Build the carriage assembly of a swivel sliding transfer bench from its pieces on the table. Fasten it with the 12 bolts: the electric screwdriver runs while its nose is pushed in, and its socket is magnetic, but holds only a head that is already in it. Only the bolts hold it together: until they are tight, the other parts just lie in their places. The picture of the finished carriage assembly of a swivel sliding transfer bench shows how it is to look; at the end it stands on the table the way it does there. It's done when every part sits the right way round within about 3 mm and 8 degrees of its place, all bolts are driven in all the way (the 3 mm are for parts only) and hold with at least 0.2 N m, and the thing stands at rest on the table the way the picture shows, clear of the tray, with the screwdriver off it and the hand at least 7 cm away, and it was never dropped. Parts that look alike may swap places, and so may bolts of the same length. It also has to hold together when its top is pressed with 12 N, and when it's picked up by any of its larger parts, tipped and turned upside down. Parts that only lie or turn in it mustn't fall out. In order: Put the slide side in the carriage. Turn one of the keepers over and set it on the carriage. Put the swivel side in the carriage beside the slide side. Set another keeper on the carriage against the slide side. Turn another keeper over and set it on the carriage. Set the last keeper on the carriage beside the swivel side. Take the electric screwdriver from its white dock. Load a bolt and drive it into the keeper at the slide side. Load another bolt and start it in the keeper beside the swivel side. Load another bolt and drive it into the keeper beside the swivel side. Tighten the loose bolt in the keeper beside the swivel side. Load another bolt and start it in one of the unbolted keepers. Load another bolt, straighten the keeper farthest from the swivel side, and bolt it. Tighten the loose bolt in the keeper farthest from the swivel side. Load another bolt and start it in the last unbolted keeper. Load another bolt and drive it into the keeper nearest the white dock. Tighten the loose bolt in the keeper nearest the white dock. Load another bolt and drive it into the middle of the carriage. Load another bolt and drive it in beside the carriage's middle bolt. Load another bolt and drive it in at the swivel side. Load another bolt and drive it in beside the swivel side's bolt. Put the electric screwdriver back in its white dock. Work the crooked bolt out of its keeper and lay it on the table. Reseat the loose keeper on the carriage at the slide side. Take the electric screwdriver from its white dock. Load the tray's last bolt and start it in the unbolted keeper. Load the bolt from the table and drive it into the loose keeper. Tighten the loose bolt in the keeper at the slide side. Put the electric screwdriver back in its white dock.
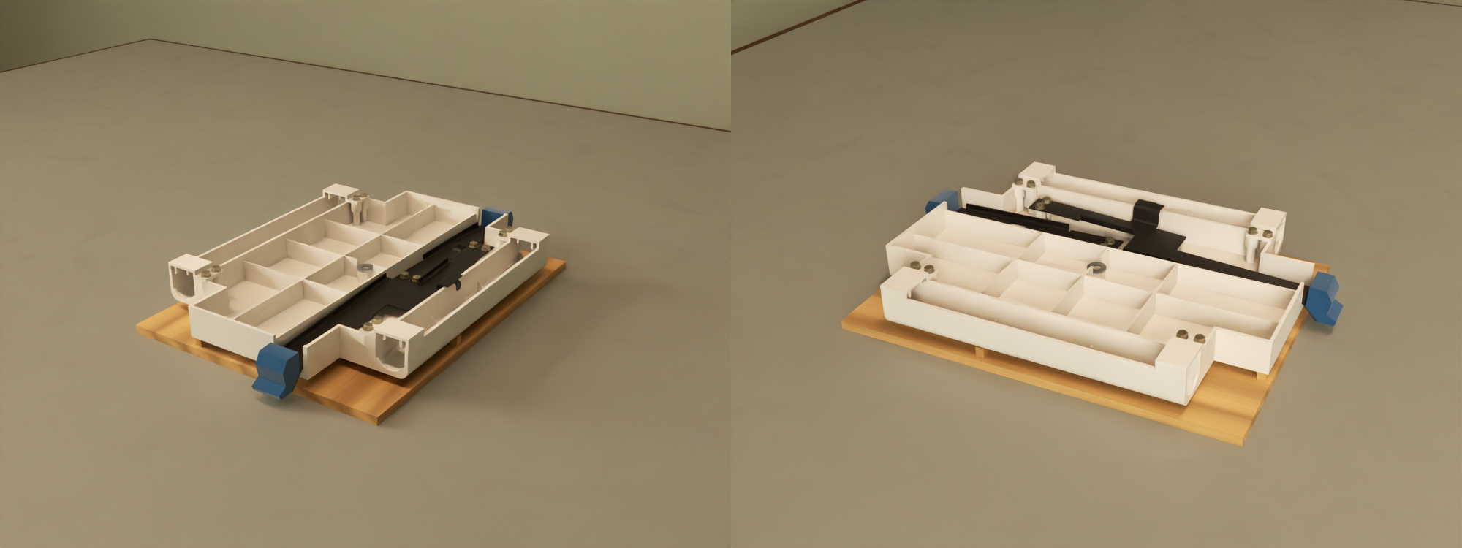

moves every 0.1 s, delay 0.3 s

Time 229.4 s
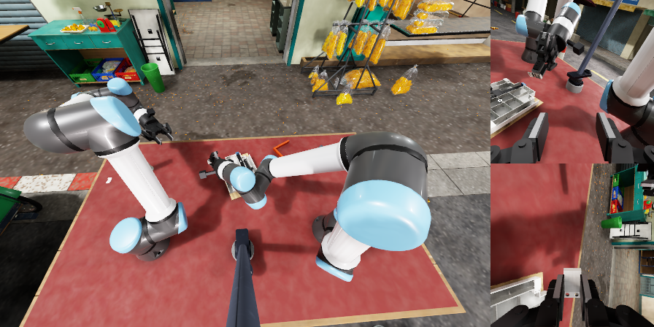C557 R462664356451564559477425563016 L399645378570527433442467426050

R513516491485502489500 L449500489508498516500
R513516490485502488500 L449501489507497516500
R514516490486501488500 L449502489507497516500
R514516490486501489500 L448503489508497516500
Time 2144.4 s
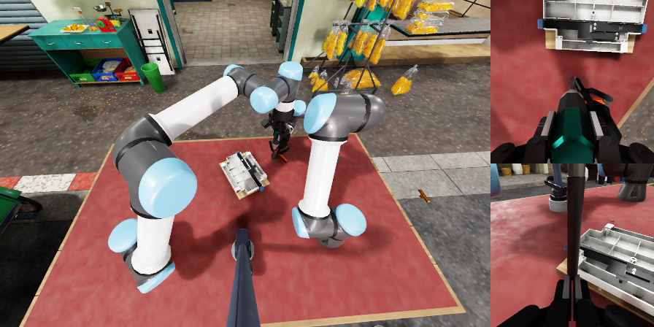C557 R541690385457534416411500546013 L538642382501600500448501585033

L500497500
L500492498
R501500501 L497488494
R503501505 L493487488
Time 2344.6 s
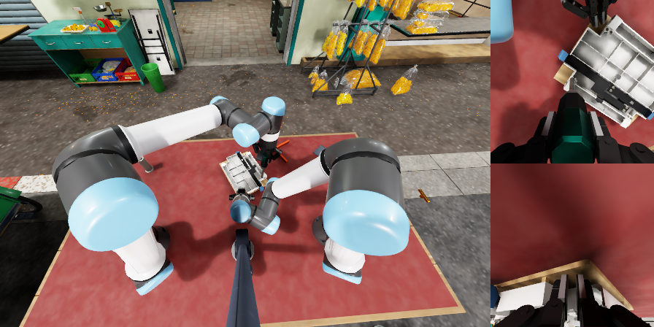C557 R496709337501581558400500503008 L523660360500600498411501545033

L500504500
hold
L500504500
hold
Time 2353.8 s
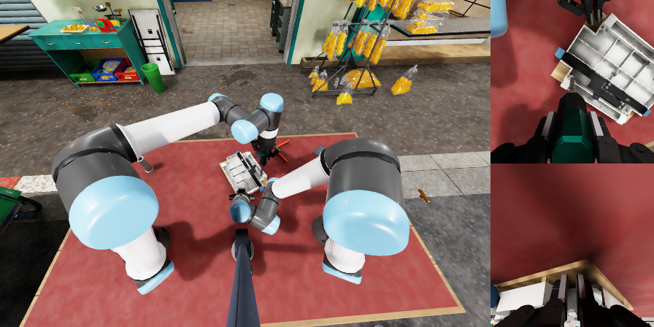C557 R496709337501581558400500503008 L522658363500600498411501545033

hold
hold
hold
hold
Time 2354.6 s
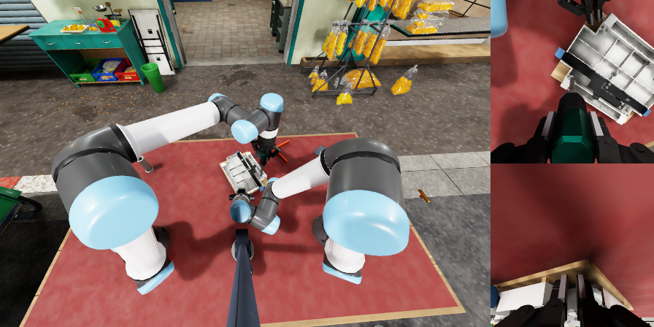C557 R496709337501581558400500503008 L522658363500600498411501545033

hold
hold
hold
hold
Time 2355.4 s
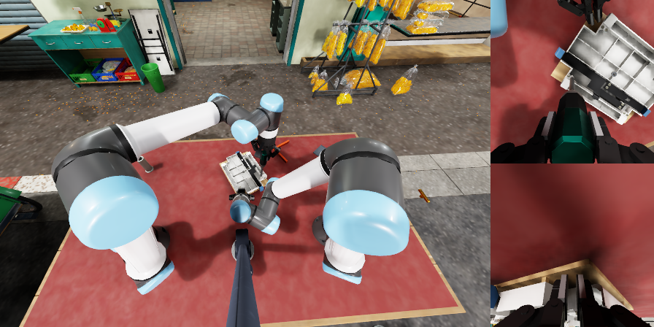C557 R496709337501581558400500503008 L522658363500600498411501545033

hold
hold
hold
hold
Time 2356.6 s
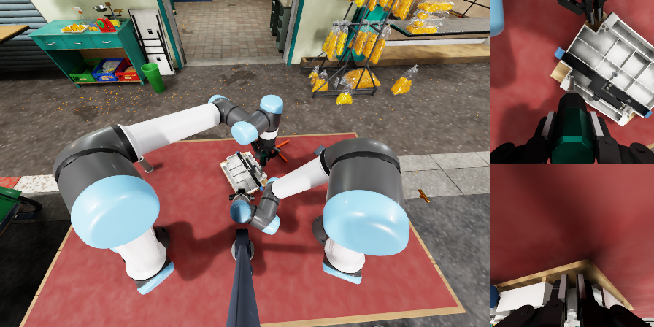C557 R496709337501581558400500503008 L522660363500600498411501545033

L500504500
L500505500
hold
hold
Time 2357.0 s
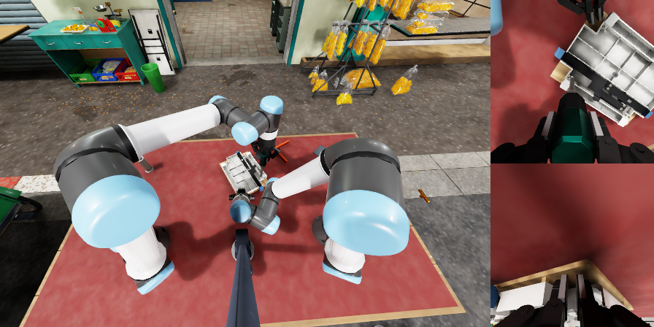C557 R496709337501581558400500503008 L522661363500600498411501545033

L500505500
hold
hold
L500505500
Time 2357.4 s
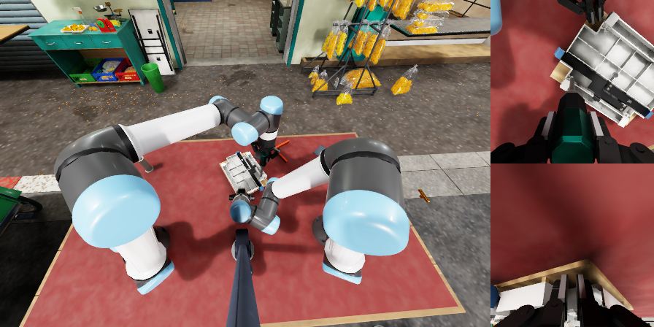C557 R496709337501581558400500503008 L522661363500600498411501545033

hold
hold
hold
L500505500
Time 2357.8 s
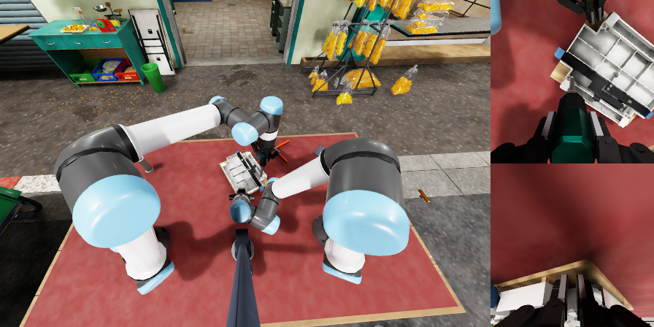C557 R496709337501581558400500503008 L522661363500600498411501545033

hold
hold
L500505500
hold
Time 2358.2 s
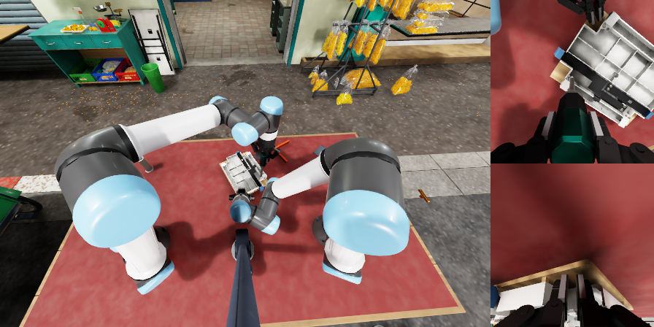C557 R496709337501581558400500503008 L522661363500600498411501545033

hold
hold
hold
hold
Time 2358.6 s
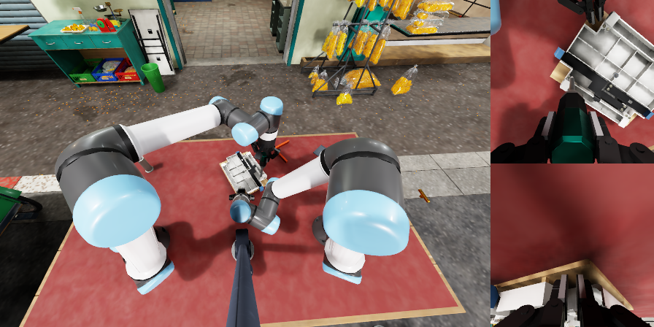C557 R496709337501581558400500503008 L522661363500600498410501544033

hold
hold
hold
hold
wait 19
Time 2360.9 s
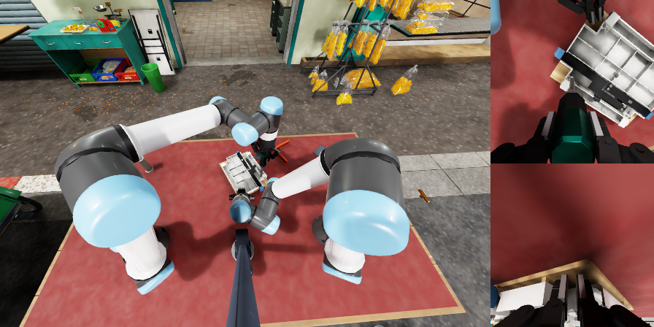C557 R496709337501581558400500503008 L522661363500600498411501545033

hold
hold
hold
hold
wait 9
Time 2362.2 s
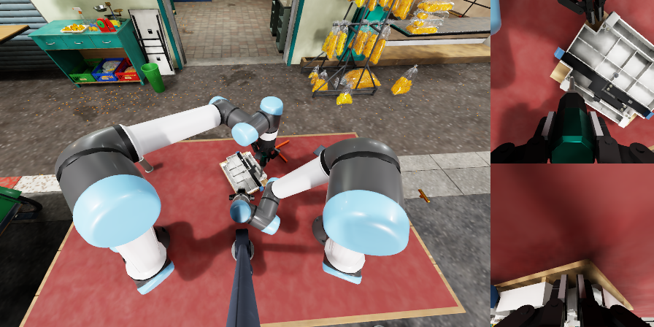C557 R496709337501581558400500503008 L522661363500600498411501545033

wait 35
L500504500
L500498500
L500490500
L500480500
L498471501
R501502500 L489470502
R501500499 L477475503
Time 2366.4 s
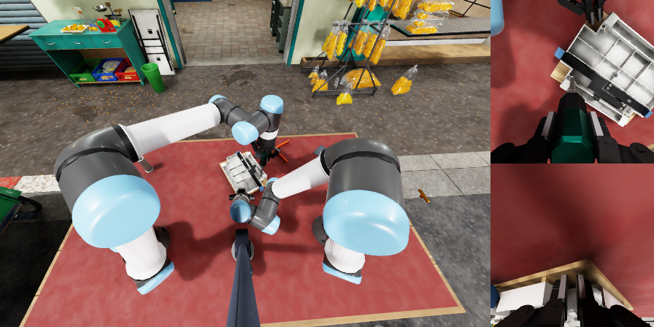C557 R496709337501581558400500503008 L522659363500600498411501545033

R501494500 L464483505
R500485500 L454490506
R500471500 L450495505
R502461500500500500504 L450494504
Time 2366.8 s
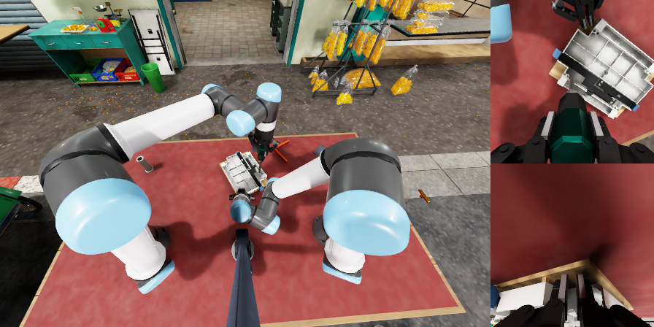C557 R496709337501582558400500502008 L515647364500600498411501545033

R508457500 L449493504
R517459501500500500514 L450492504
R529465502 L451492505
R539470503500501499513 L449492506
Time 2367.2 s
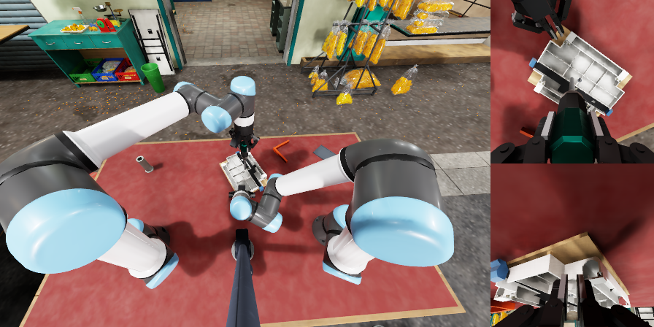C557 R498693337501581558400499502012 L490644366501600498411501545033

R544473504 L449493507
R544475504500501499511 L450494506
R542477503 L452494505
R539480502500501499503 L452493505
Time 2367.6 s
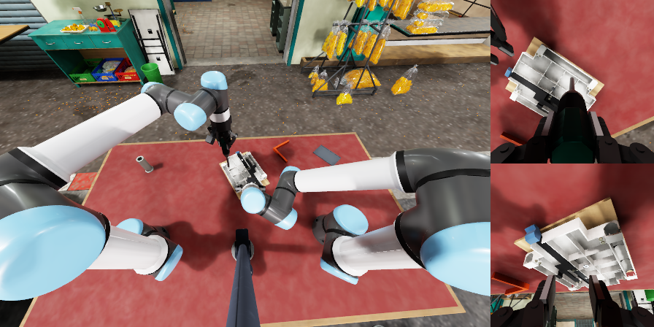C557 R510681338501581558400499502042 L471642369501600499411501545033

R529485502 L450492505
R517491501 L450493505
R508496501 L449494505
R502499500500500499500 L450494506
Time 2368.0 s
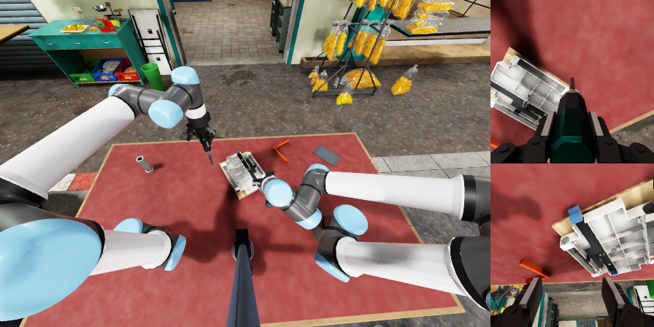C557 R529671339500582558400499502060 L447639371501600499411501545033

L450494507
L451494507
L450493506
L449493506
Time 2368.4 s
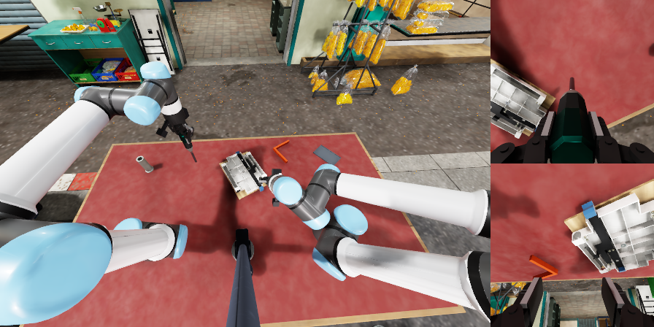C557 R531670339501582558400500502061 L428637374501600499411501545033

L449493506
L449493506
L449492506
L449493506
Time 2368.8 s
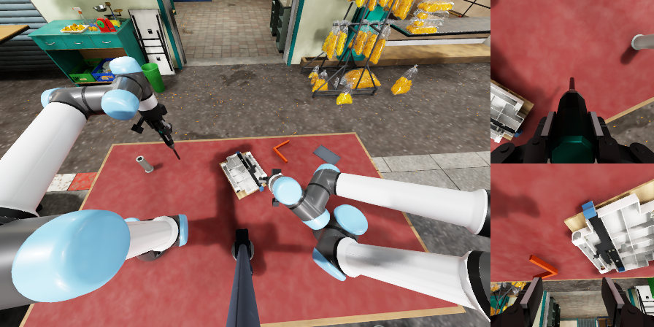C557 R531670339501582558400500502061 L405635376500600499411500545033

L450494507
L448493507
L449493506
L450494506
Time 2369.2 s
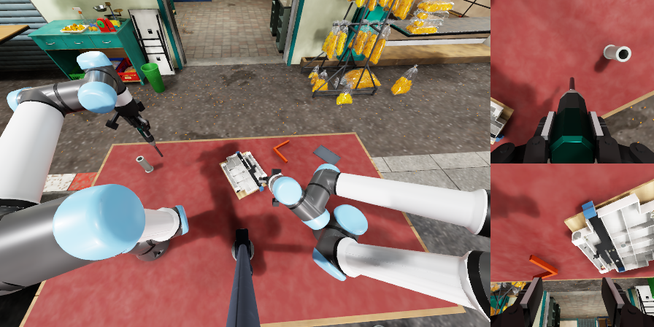C557 R531670339501582558400500502061 L383632379500600500411500545033

L458501506
L468507505
L482513503
L496513501
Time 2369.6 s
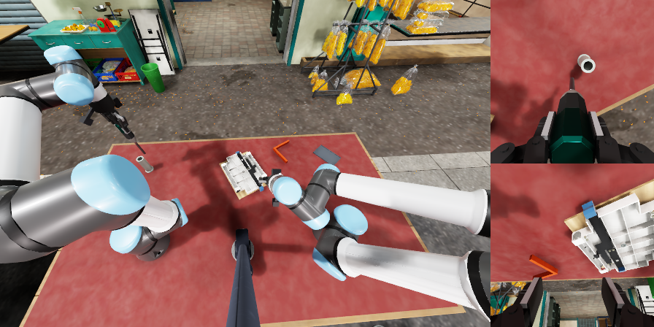C557 R531670339501582558400500502061 L359630382500600500411500545033

L501508500
hold
hold
hold
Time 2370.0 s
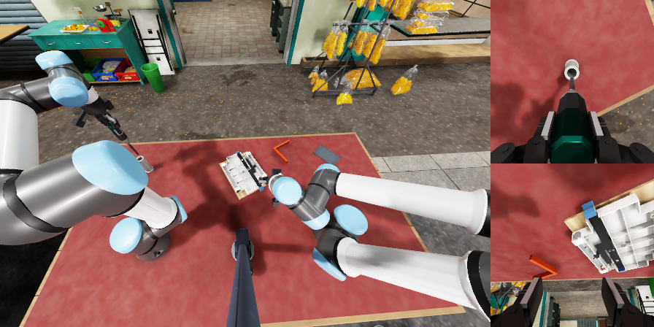C557 R531670339501582558400500502061 L354636383499600500411499545033

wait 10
L500500499
L499504497
L498509495
L498518495
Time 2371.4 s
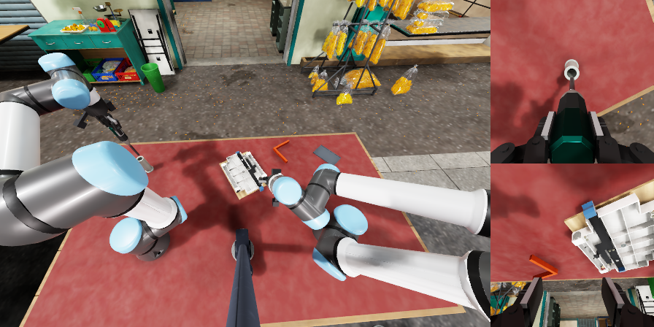C557 R531670339501582558400500502061 L355636383499600500411499545033

L498525496
L499530498
L500531499
L500528500
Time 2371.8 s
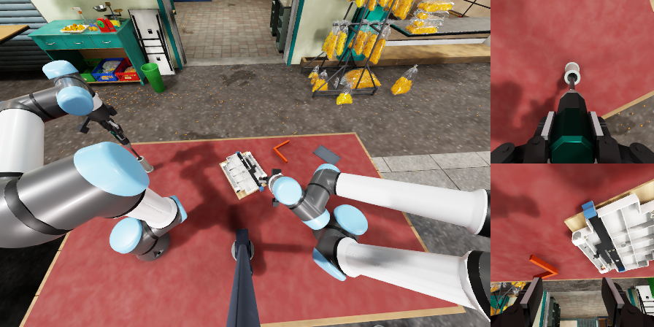C557 R531670339501582558400500502061 L354644381499600499411499545033

L500525500
L501519500
L501515500
L500513500
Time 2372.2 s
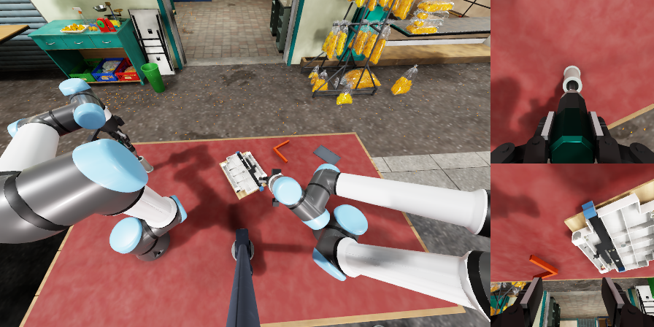C557 R531670339501582558400500502061 L354657381499600499411499545033

L500513500
L500511499
L500508500
L500504500
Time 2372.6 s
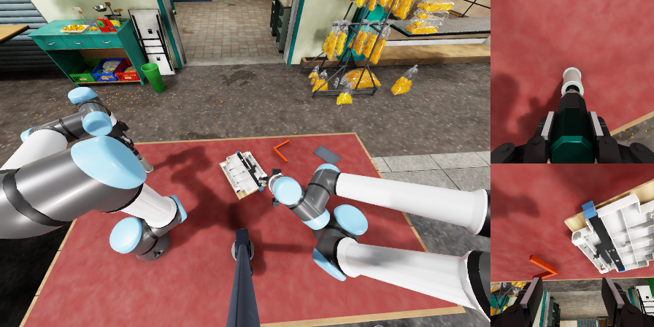C557 R531670339501582558400500502061 L354664381499600500411499545033

hold
hold
hold
hold
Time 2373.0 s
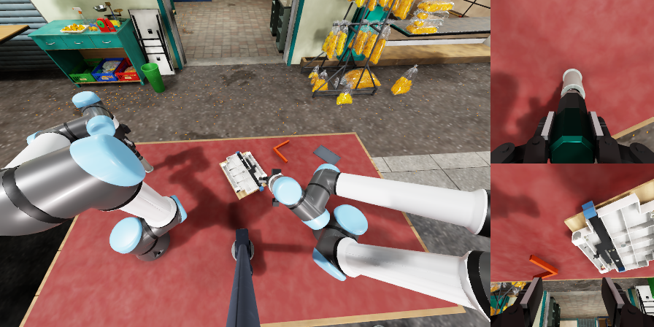C557 R531670339501582558400500502061 L354666381499600500411499545033

L500500500
L500502499
L500503499
L500503500
L500503500
L500498500500500500500
hold
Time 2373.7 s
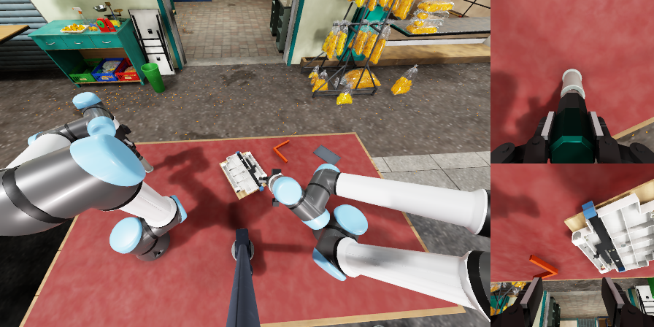C557 R531670339501582558400500502061 L354667380499600500411499545033

hold
hold
L500499500
hold
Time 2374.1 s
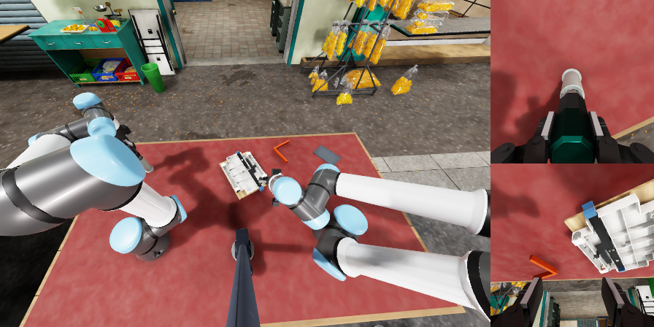C557 R531670339501582558400500502061 L354667381499600500411499545033

hold
L500500500499500500514
L500500500499500500504
L500500500500500500508
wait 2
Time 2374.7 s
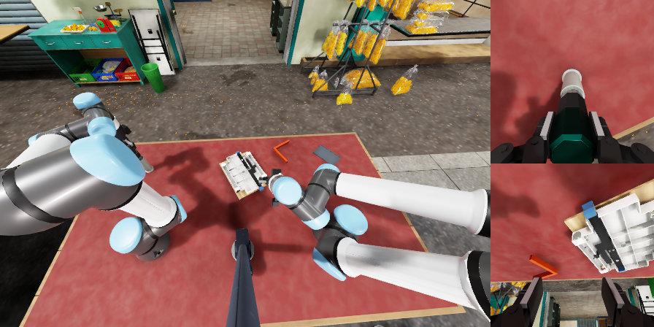C557 R531670339501582558400500502061 L354667381499600499411499545044

hold
L500498500
L500492500
L501483500
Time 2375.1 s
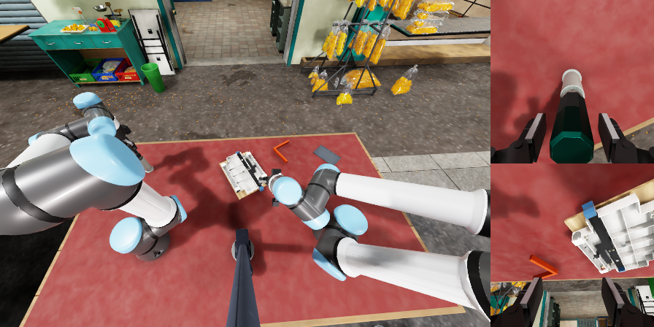C557 R531670339501582558400500502061 L354667381499600500411499545055

L501472501
L501464501
L500462500
L500467500
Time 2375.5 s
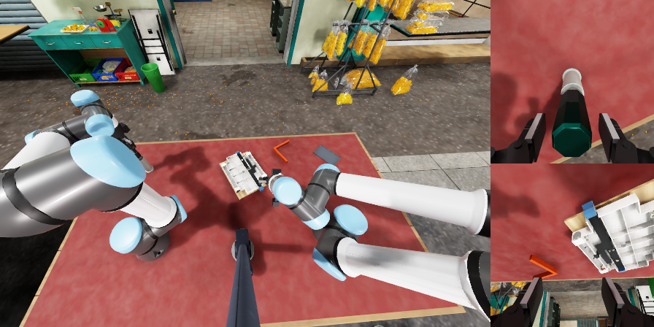C557 R531670339501582558400500502061 L354662381499600500411499545055

L500477500
L500488500
hold
L500499500
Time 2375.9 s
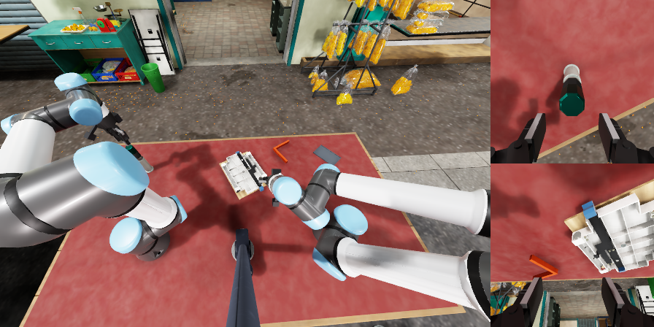C557 R531670339501582558400500502061 L354647381498600500411498545055

hold
hold
hold
hold
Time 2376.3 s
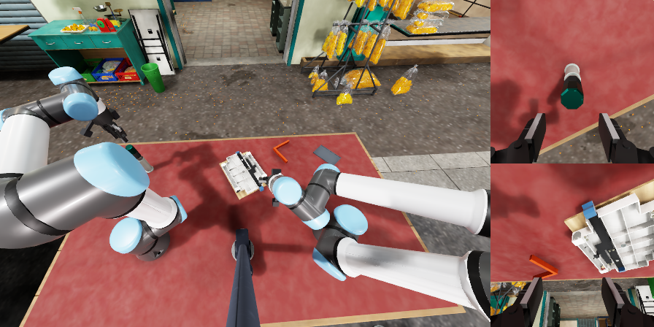C557 R531670339501582558400500502061 L354645381499600500411499545055

hold
hold
hold
hold
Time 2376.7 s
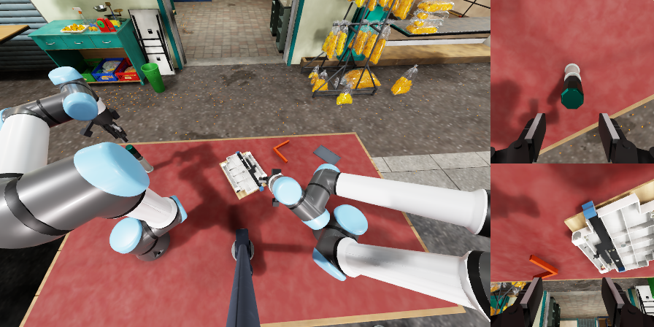C557 R531670339501582558400500502061 L354645381499600500411499545055

hold
hold
hold
hold
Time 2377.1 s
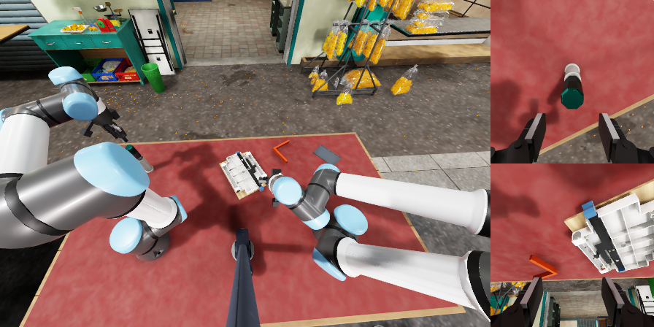C557 R531670339501582558400500502061 L354645381499600500411499545055

done
